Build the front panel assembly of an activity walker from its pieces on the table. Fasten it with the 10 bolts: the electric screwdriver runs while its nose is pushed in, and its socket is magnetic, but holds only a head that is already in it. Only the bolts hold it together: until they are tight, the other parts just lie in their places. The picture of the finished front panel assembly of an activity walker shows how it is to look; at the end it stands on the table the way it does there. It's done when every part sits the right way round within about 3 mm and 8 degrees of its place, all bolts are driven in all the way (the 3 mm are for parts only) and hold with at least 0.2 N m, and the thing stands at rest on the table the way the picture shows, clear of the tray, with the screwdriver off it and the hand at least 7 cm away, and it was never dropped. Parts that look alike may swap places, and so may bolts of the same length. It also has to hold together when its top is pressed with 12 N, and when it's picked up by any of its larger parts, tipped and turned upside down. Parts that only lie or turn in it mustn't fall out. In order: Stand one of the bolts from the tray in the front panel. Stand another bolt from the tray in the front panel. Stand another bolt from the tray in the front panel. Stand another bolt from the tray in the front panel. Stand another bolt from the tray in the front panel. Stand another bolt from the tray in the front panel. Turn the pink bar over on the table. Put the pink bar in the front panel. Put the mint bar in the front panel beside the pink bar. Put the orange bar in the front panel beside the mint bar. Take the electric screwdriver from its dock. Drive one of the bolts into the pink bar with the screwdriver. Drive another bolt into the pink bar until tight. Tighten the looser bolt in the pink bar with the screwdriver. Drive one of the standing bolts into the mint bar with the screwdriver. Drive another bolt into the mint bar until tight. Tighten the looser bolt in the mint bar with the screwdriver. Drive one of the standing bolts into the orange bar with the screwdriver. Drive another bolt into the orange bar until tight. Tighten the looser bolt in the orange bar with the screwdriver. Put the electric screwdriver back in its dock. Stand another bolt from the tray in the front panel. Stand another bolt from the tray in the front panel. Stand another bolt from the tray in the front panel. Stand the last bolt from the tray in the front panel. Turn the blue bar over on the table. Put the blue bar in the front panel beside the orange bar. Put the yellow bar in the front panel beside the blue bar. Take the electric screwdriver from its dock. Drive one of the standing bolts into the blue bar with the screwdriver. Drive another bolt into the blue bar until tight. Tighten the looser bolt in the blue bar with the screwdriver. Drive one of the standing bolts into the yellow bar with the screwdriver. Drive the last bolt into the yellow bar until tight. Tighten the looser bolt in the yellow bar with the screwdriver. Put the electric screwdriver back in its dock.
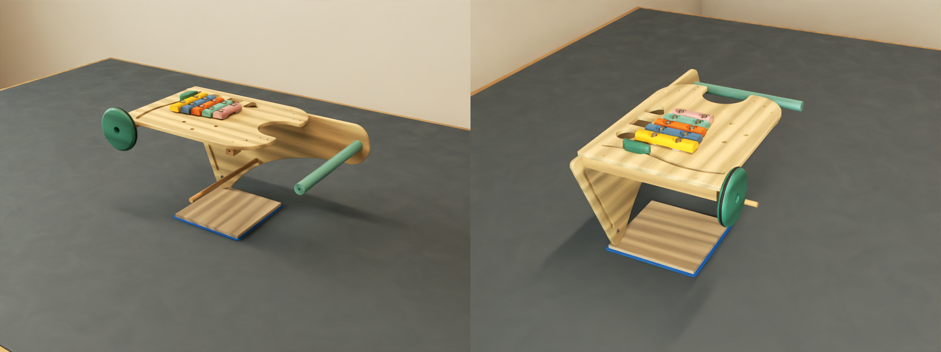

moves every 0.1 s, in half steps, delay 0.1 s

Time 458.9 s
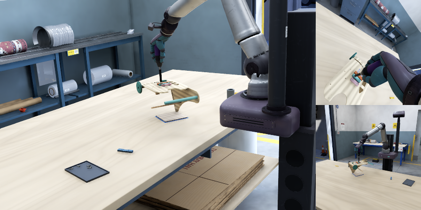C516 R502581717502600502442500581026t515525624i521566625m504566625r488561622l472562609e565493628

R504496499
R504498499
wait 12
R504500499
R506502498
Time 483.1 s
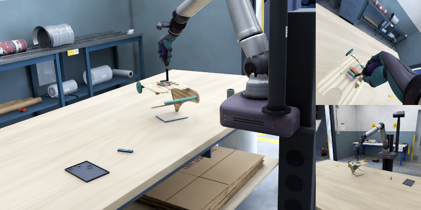C516 R510581720500600502442499581026t515525624i520566625m503566625r488561622l472562609e570492629

R502498499
R502502499
R502504499
R503504498
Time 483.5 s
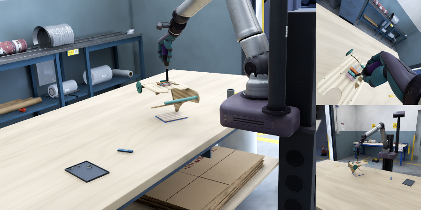C516 R510581720500600502442499581026t514525624i520566625m503566625r488561622l472562609e570492629

R502502499
R500500500
R500498500
R501498497
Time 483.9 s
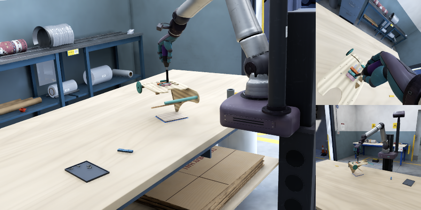C516 R510582720500600502442499581026t514525624i520566625m503566625r488561622l472562609e570492630

R504500495
R505500497
R504500499
R502498503
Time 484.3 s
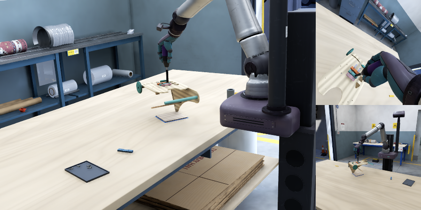C516 R510582720500600502442498581026t514525624i520566625m503566625r488561622l472562609e570492629

R501498502
R499498498
R501500497
hold
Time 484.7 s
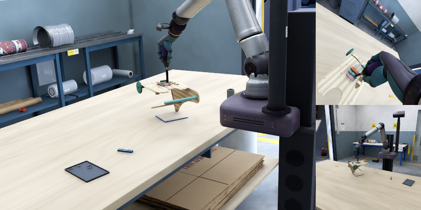C516 R510582720500600502442499581026t514525624i520566625m503566625r488561622l472562609e570492630

hold
hold
hold
hold
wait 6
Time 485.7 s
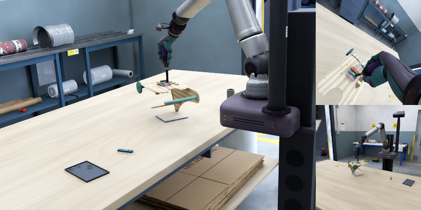C516 R510582720500600502442499581026t514525624i520566625m503566625r488561622l472562609e570492630

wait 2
R503500501
R503502501
R503504501
R503506501
R502508499
hold
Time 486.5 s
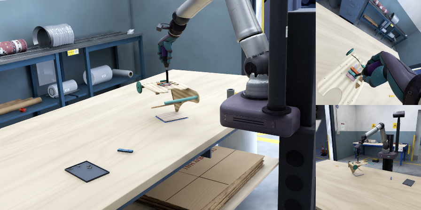C516 R510583720500600502442499581026t514525624i520566625m503566625r488561622l472562609e570493630

R502506499
R502506499
R502508499
hold
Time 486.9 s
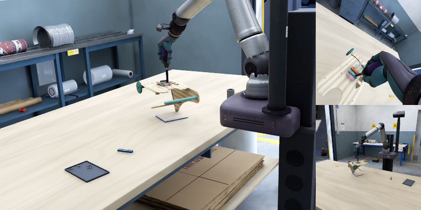C516 R510583720500600502442499581026t514525624i520566625m503566625r488561622l472562609e569493630

hold
hold
hold
hold
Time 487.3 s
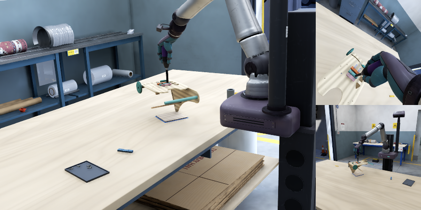C516 R510583720500600502442499581026t514525624i520566625m503566625r488561622l472562609e569493630

hold
R504506499
hold
hold
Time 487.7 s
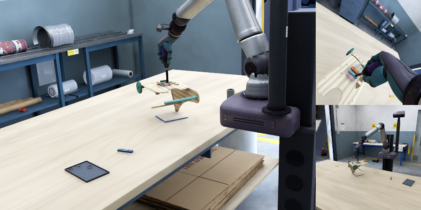C516 R510583720500600502442499581026t514525624i520566625m503566625r488561622l472562609e569493630

R503506501
hold
hold
hold
